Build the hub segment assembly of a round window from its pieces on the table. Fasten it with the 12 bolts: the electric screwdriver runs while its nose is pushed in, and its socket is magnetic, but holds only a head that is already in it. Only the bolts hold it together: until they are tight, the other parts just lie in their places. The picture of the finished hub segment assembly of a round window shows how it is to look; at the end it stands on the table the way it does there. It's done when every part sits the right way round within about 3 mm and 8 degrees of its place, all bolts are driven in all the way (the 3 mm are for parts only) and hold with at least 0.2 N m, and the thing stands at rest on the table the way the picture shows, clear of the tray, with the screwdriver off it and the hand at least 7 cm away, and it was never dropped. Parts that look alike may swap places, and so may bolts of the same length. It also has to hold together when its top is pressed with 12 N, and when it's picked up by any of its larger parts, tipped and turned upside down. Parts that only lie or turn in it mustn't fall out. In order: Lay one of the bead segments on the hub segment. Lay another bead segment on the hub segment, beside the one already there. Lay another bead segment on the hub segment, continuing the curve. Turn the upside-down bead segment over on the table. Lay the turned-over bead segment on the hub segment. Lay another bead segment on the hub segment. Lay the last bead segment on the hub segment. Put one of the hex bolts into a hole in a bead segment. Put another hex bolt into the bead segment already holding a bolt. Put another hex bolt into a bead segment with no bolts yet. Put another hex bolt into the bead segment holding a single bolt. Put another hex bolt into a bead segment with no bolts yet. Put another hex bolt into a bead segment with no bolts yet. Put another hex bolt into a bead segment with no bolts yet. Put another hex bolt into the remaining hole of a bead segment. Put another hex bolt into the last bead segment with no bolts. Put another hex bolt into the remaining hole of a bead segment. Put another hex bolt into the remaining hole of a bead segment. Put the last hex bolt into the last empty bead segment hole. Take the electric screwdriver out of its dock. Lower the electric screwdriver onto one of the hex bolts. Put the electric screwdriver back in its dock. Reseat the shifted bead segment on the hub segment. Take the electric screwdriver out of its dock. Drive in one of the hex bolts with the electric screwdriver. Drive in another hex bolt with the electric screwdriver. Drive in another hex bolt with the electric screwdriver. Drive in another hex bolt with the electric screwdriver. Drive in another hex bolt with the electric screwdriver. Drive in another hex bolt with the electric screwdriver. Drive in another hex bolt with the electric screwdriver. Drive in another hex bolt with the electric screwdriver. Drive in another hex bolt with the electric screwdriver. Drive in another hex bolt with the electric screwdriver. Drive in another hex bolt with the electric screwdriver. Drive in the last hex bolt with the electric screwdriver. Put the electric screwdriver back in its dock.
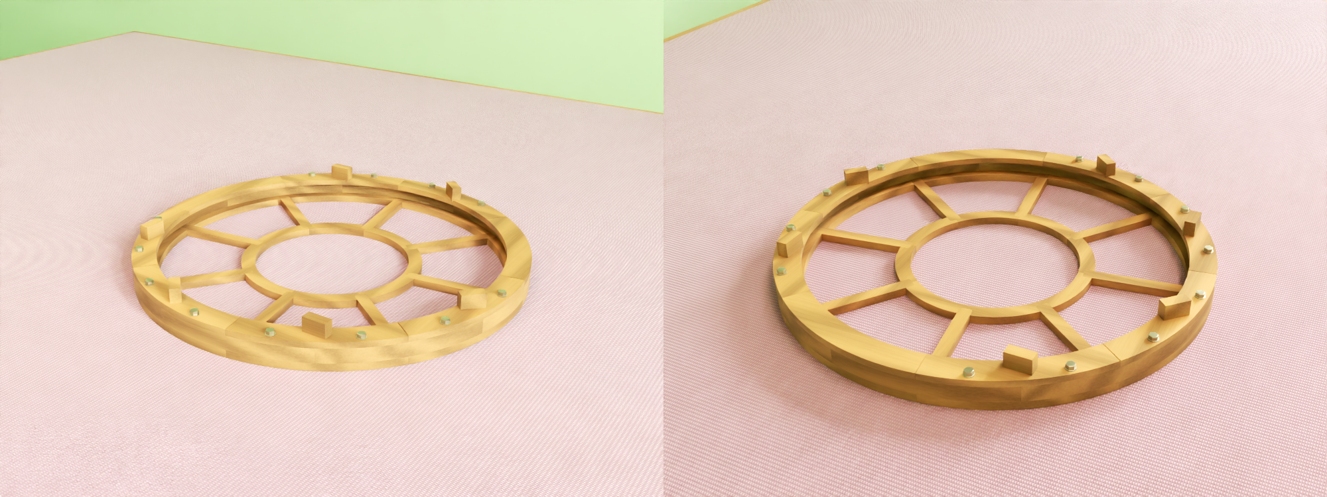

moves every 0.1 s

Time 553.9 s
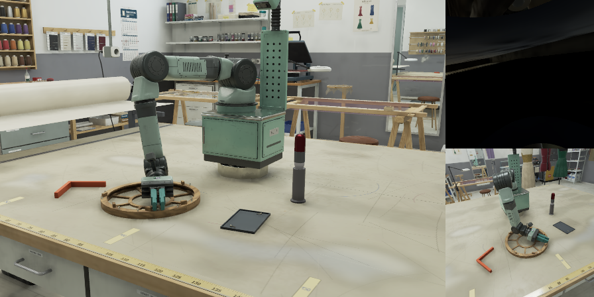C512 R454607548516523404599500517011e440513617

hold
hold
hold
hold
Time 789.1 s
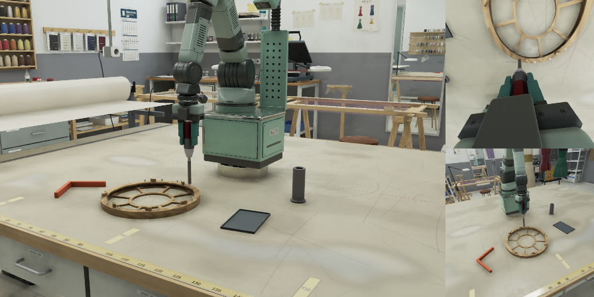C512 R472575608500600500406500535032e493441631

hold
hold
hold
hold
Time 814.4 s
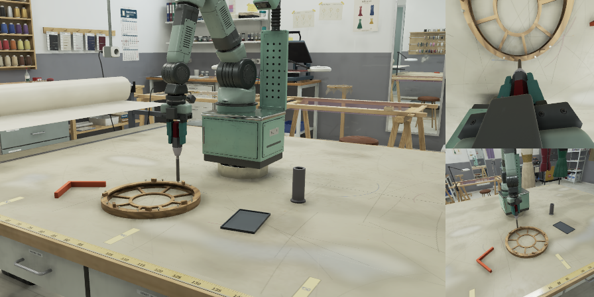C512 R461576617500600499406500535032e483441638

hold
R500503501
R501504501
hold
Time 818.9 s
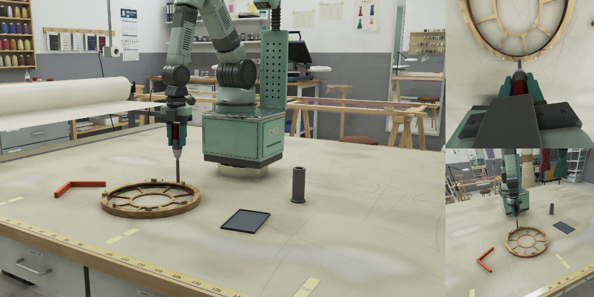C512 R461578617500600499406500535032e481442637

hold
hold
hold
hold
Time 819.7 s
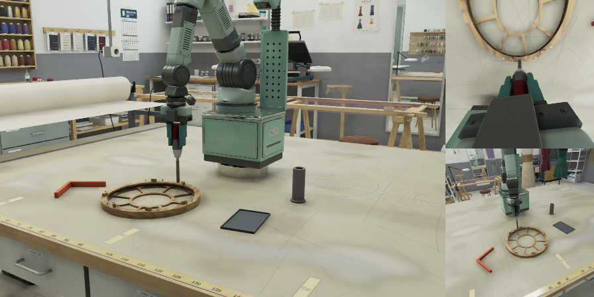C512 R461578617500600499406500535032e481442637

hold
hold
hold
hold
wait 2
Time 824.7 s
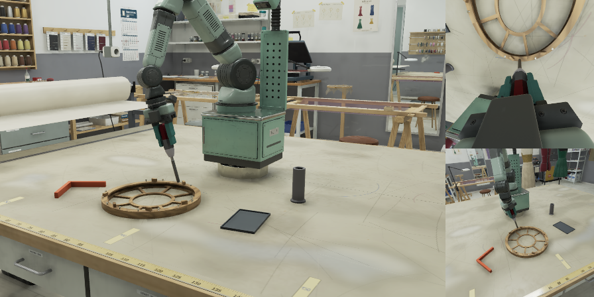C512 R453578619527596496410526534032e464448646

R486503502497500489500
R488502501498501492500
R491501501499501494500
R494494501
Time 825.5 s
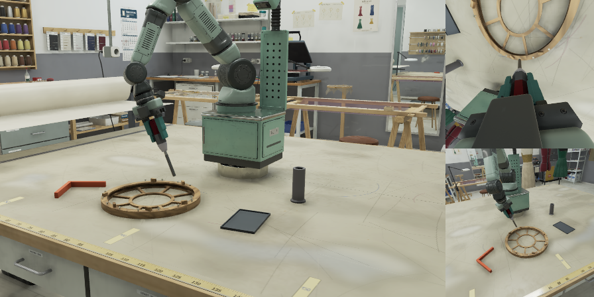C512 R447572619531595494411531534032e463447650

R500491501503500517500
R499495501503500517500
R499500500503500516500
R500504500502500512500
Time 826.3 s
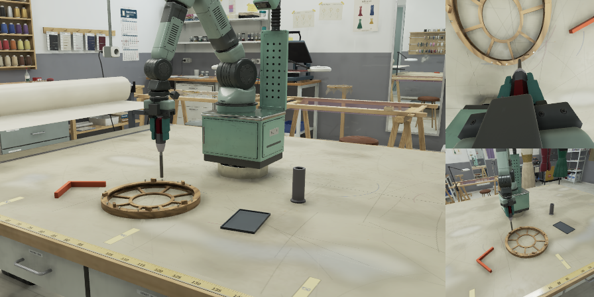C512 R447573620500600500406500535032e476442643

hold
hold
hold
hold
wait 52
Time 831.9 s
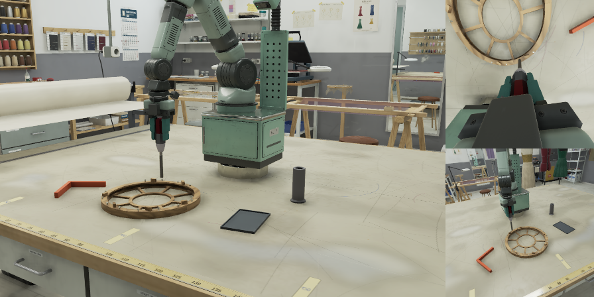C512 R447573620500600500406500535032e476442643

R500500502
R501501503
R501501504
R500501503
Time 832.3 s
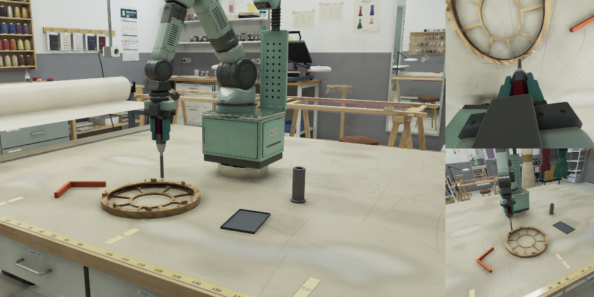C512 R447573621500600500406500535032e476442643

R500501502
R500501502
R500501501
R500501501
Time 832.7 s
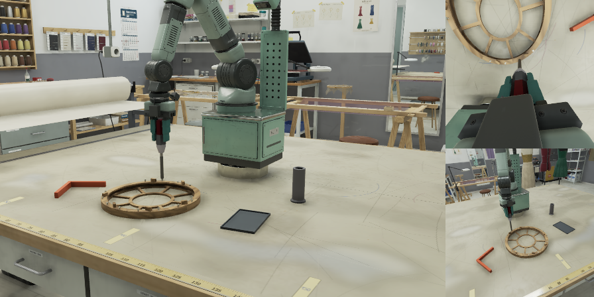C512 R447574621500600500406500535032e475442643

hold
R500500500
R500501500
hold
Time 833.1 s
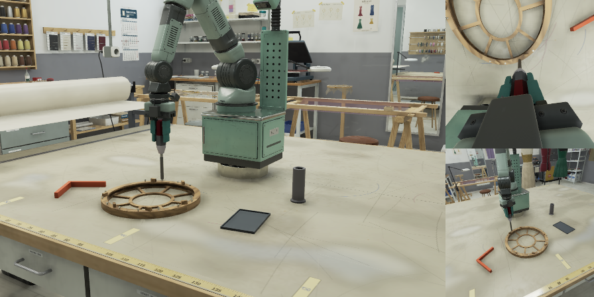C512 R447575622500600500406500535032e475442643

R500500501
hold
R500501501
hold
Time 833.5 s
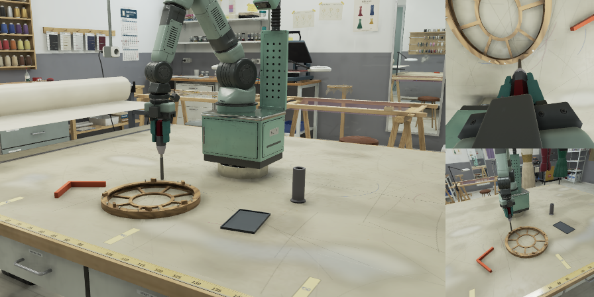C512 R447575622500600500406500535032e475443643

R500501501
hold
R500501500
R500502500
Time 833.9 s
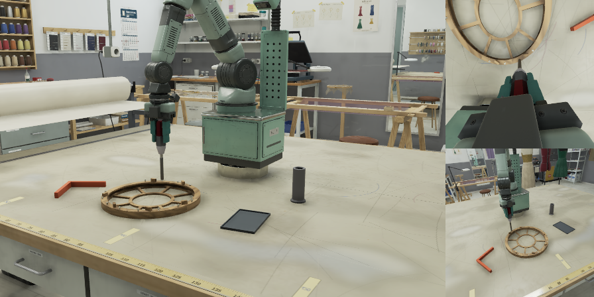C512 R447575622500600500406500535032e474443643

R501502500
R501503501
hold
R501503501
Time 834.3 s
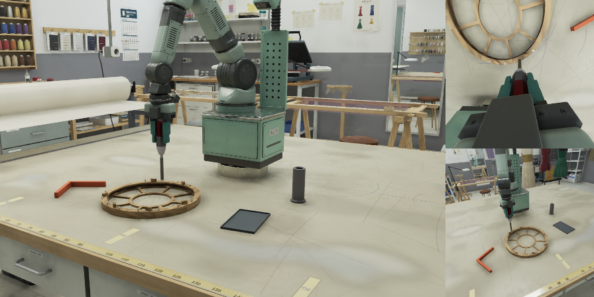C512 R447576622500600499406500535032e474443643

R501504500
hold
R500504500
hold
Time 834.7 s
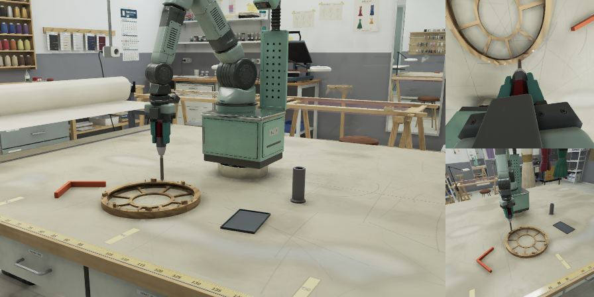C512 R447576622500600500406500535032e474443642

hold
hold
hold
hold
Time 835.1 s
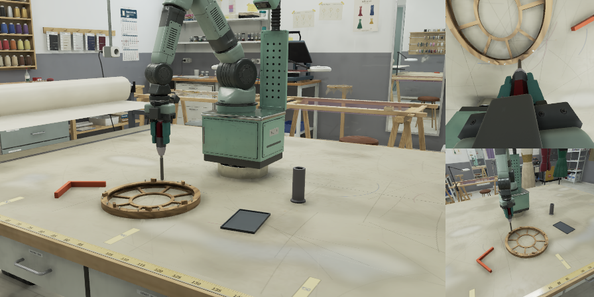C512 R447576622500600500406500535032e474443642

R501504501
hold
hold
hold
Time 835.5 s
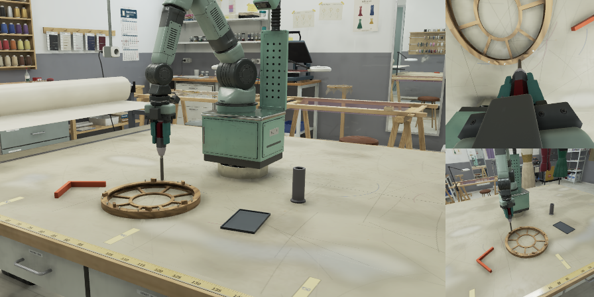C512 R447577622500600499406500535032e473443642

hold
hold
R500503500
hold
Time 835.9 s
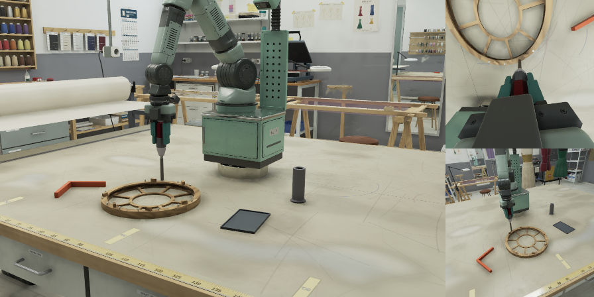C512 R447577622500600500406500535032e473443642

hold
hold
hold
R500504501
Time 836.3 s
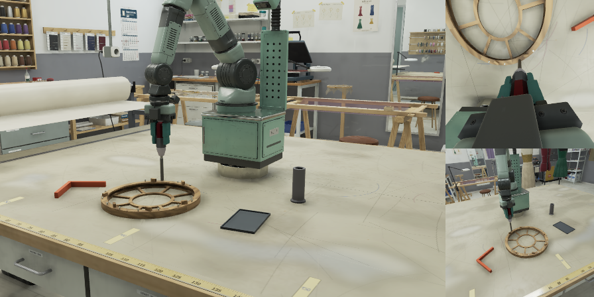C512 R447577622500600500406500535032e473444642

hold
hold
hold
hold
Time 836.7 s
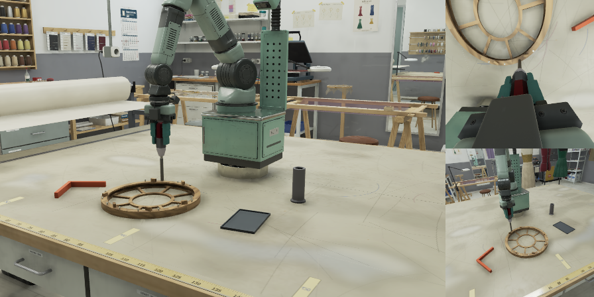C512 R447577622500600499406500535032e473444642

hold
hold
hold
R501503500
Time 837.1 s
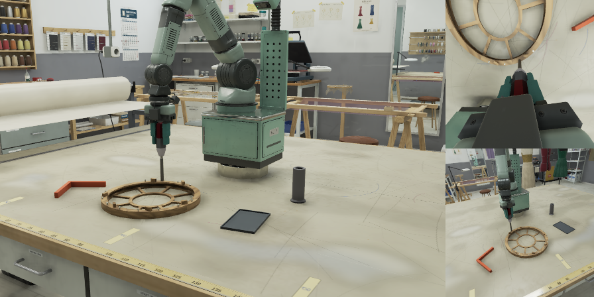C512 R447577622500600499406500535032e473444642

hold
hold
hold
hold
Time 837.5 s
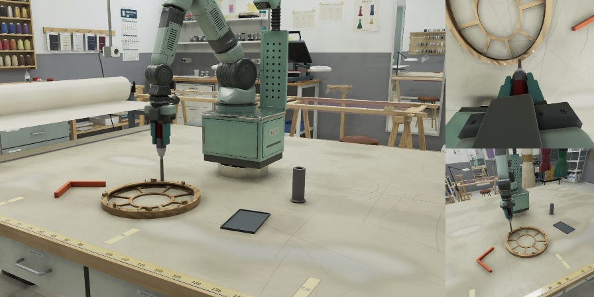C512 R447577622500600500406500535032e473444642

hold
R500503501
hold
hold
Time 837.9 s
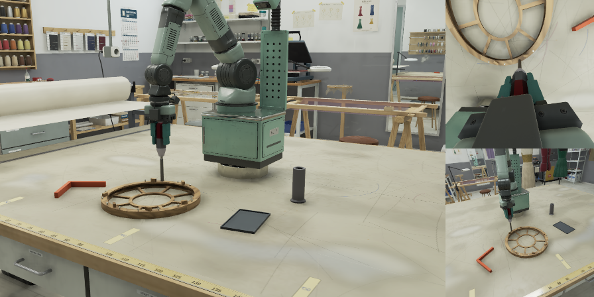C512 R447577622500600499406500535032e473444642

R501503500
hold
hold
hold
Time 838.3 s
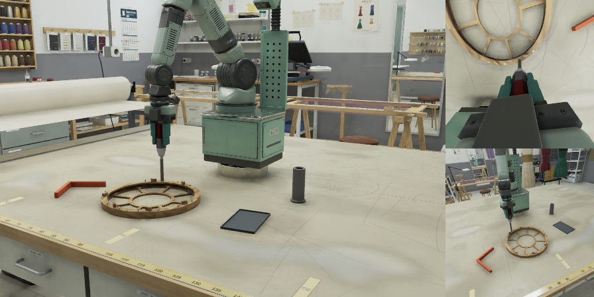C512 R447577622500600500406500535032e473444642

hold
hold
hold
hold
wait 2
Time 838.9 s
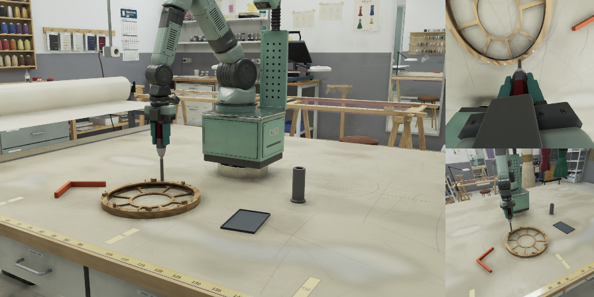C512 R447577622500600500406500535032e473444642

hold
hold
hold
hold
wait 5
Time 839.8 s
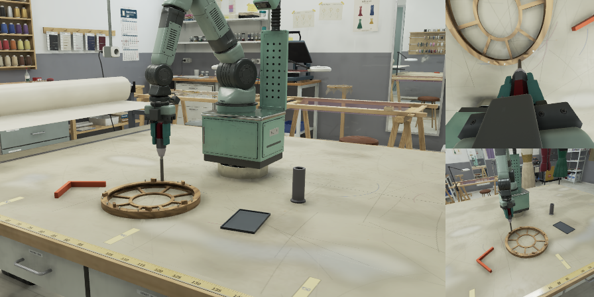C512 R447577622500600500406500535032e473444642

hold
hold
R500502500
R500501500
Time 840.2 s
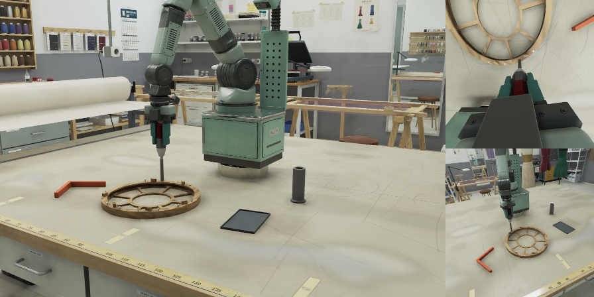C512 R447577622500600500406500535032e473444642

R499500500500500499500
R497498500500500498500
R494498499501500495500
R490500497502500492500
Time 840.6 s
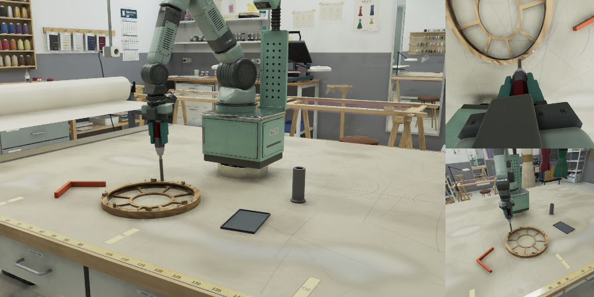C512 R445577622505600501406505535032e471444643

R487500497503500489500
R485501497503500488500
R484502497503500487500
R483503497502500487500
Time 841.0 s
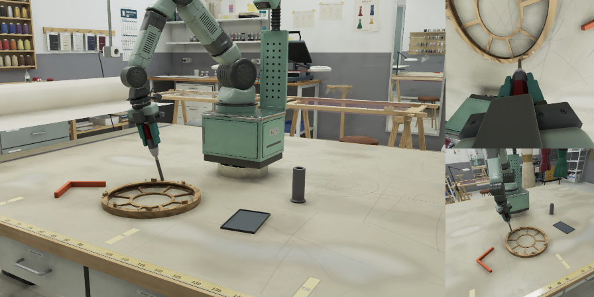C512 R439577620524597506409521535032e461451643

R484504497502500488500
R485504496502500489500
R489502497502501492500
R492500498501501495500
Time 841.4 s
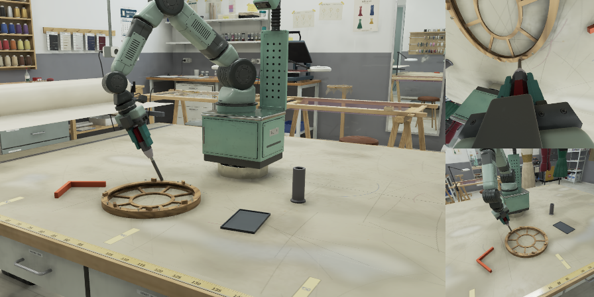C512 R434579619538592509413533537032e452459642

R495494499
R497485499499500502500
R499479499498500507500
R499480499497500512500
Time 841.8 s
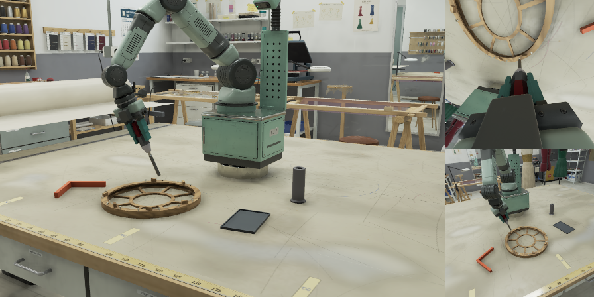C512 R433573619533594507411529536032e455456643

R498485500497500516500
R497491500497500518500
R498496499496500516500
R499500500496499514500
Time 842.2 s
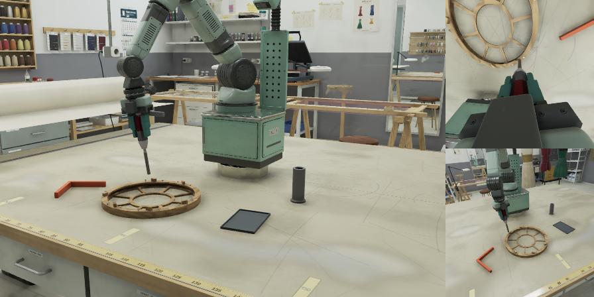C512 R432570619510600501407509535032e465447645

R500504500498500512500
R500508500499500508500
R500507500499500504500
hold
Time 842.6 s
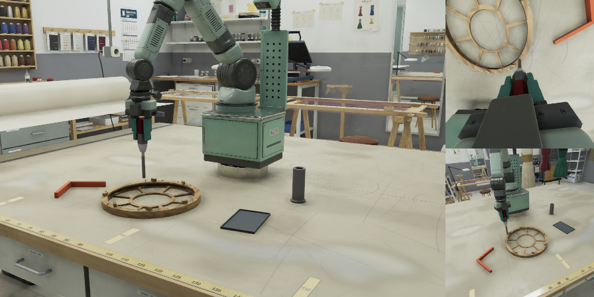C512 R432573619500600500406500535032e468446644

hold
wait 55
R500500502
R501500504
R502501505
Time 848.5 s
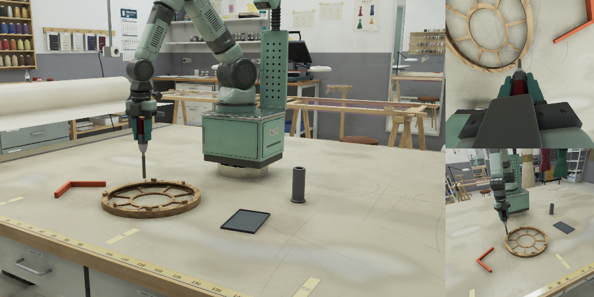C512 R432573620500600500406500535032e468446644

R502501505
hold
R500501502
hold
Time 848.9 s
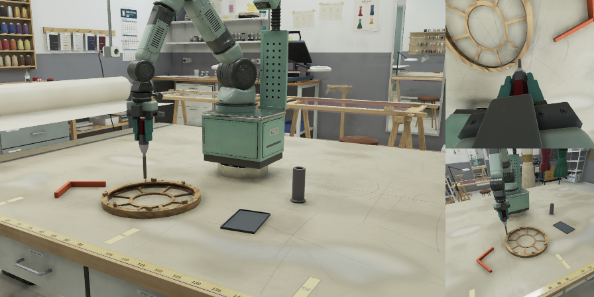C512 R432574621500600500406500535032e468446645

R500501500
hold
R500500500
R500500500
hold
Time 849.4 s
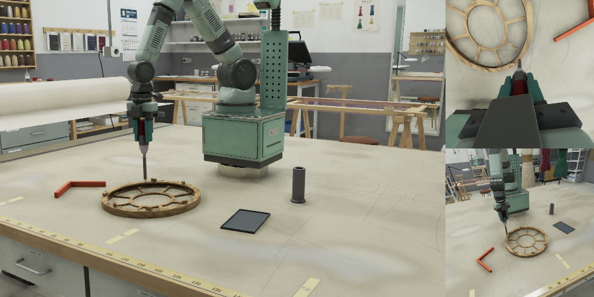C512 R432575621500600500406500535032e468446644

R500500500
R500500500
R501501500
hold
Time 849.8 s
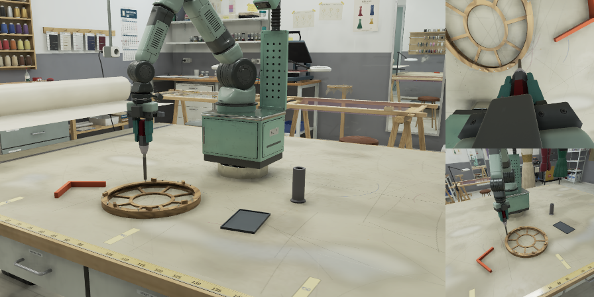C512 R432575621500600500406500535032e467446644

R500502501
hold
R500503501
R501503500
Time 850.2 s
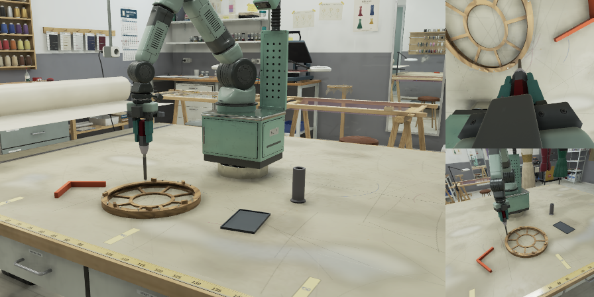C512 R432575621500600499406500535032e467446645

R501503500
R501503500
R500504500
R500504500
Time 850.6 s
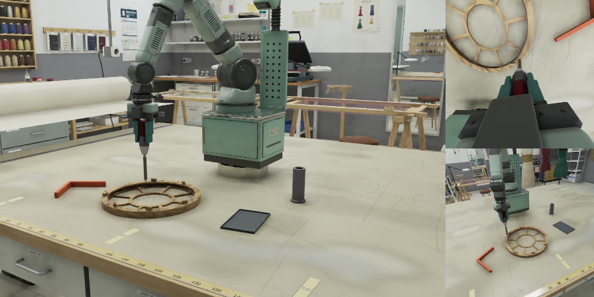C512 R432575621500600500406500535032e467446644

R500504500
R500504500
hold
R501504500
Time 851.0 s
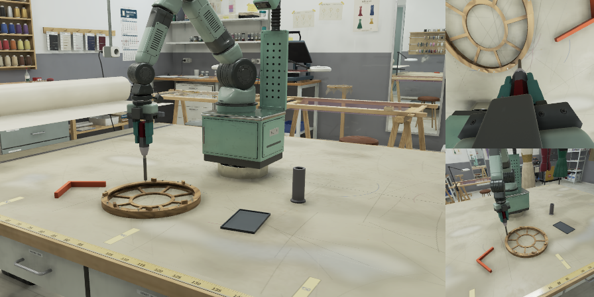C512 R432576621500600500406500535032e466447644

hold
hold
R500503501
hold
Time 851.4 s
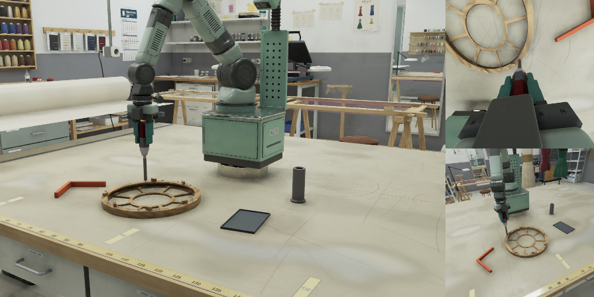C512 R433576621500600500406500535032e466447644

hold
R501504500
hold
hold
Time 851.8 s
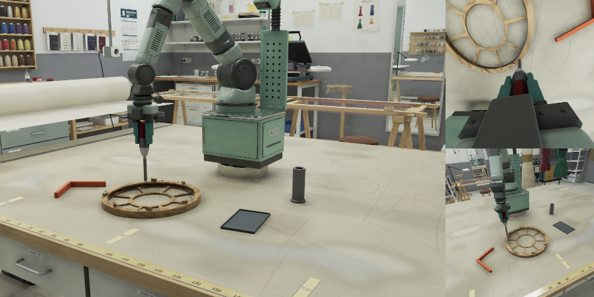C512 R433577621500600500406500535032e466447644

hold
R500504501
hold
hold
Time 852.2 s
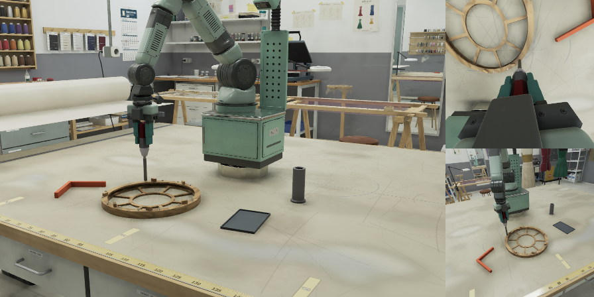C512 R432577621500600499406500535032e466447644

hold
hold
hold
R501504501
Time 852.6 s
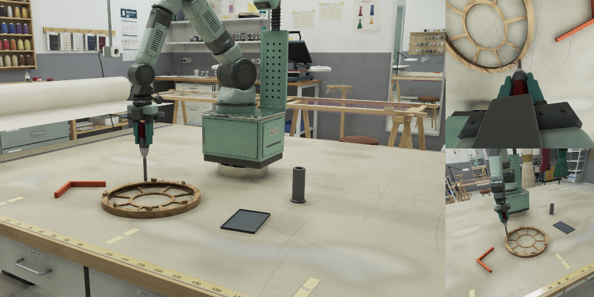C512 R432577621500600499406500535032e466447644

hold
hold
hold
hold
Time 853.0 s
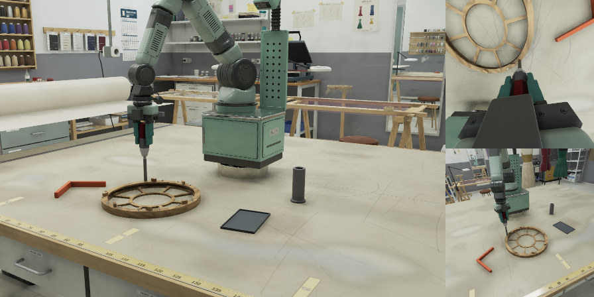C512 R433577621500600499406500535032e466447644

R500504500
hold
hold
R501503500
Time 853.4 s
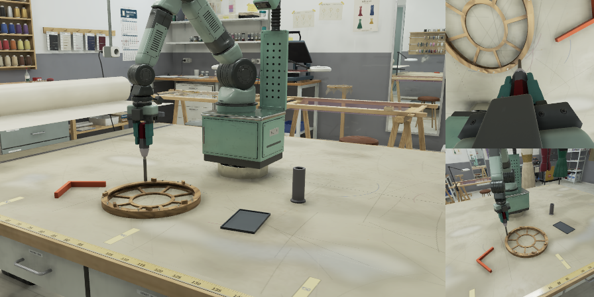C512 R432577621500600500406500535032e466447643

hold
R501504500
hold
hold
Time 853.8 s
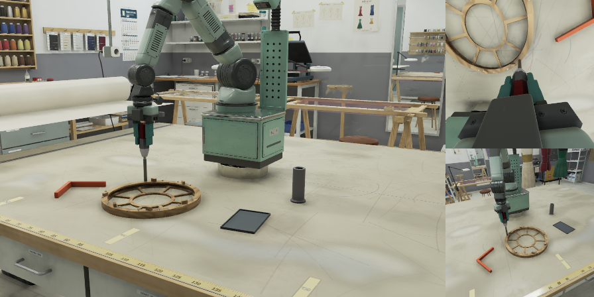C512 R433577621500600500406500535032e466447643

hold
hold
hold
hold
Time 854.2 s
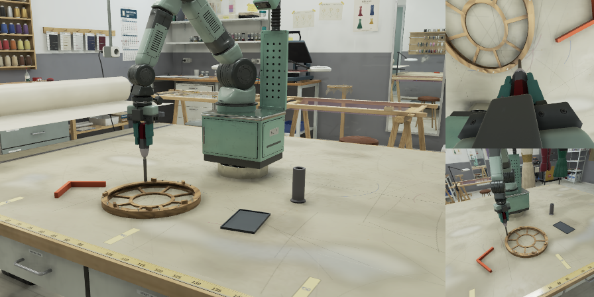C512 R433577621500600500406500534032e466447643

hold
hold
hold
hold
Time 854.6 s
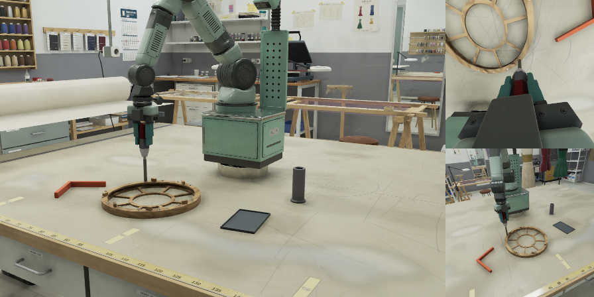C512 R433577621500600500406500535032e466447643

hold
hold
hold
hold
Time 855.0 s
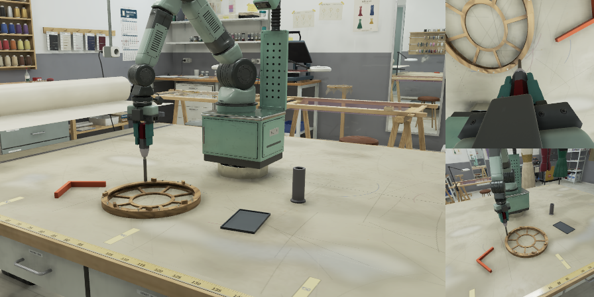C512 R433577621500600500406500535032e466447643

hold
hold
hold
hold
hold
